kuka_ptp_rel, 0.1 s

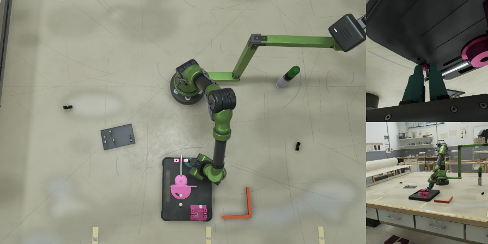R joints -32 36 -22 105 -31 72 119, 358 4 53, -23 -45 -86, 86 -50 3, 14. Camera 417 -34 1364, -18 1 -98, 0 100 1

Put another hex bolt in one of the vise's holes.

PTP_REL {A1 -0.23, A2 -0.04, A3 -0.17, A4 0.19, A5 -0.13, A6 -0.27, A7 0.42}
GRIP(0.0)
